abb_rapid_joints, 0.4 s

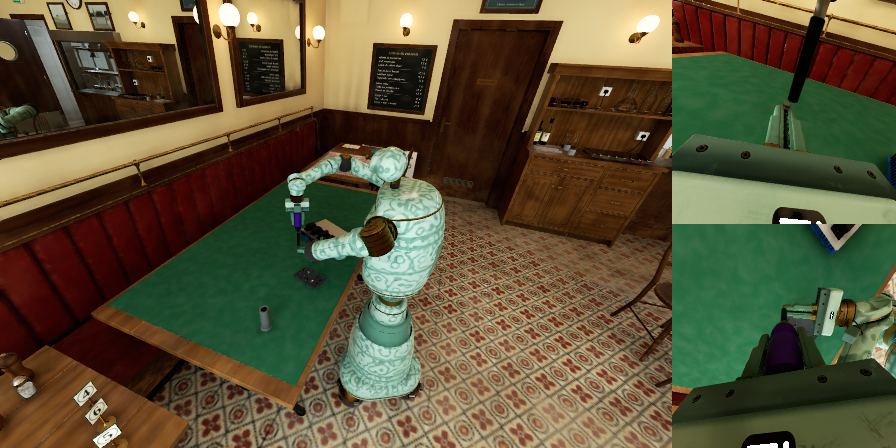R joints 113 6 -107 76 -99 95 -83, 512 0 275, 0 0 -100, -87 -50 0, 37. L joints 67 -4 -121 80 45 -142 0, 502 4 109, 96 26 -9, 26 -97 0, 4. Torso joints 333. Base. Camera -81 1052 996, 30 -80 -52, -93 -37 4
T_ROB_R: MoveAbsJ [112.8,6.0,-107.5,75.9,-99.3,94.7,-82.9], vmax, fine, tool0;
T_ROB_R: g_MoveTo 37.3;
T_ROB_L: MoveAbsJ [66.9,-4.3,-121.4,80.4,44.6,-142.0,-0.3], vmax, fine, tool0;
T_ROB_L: g_MoveTo 3.8;
Set_torso [333.0];
Set_base [0.0,0.0,0.0];

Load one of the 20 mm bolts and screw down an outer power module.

T_ROB_R: MoveAbsJ [112.9,6.1,-107.4,76.1,-99.3,94.8,-82.8], vmax, fine, tool0;
T_ROB_R: g_MoveTo 27.3;
T_ROB_L: MoveAbsJ [68.3,-5.0,-121.5,81.3,47.1,-143.3,0.6], vmax, fine, tool0;
T_ROB_L: g_MoveTo 0.2;
Set_base [0.0,-0.2,0.0];
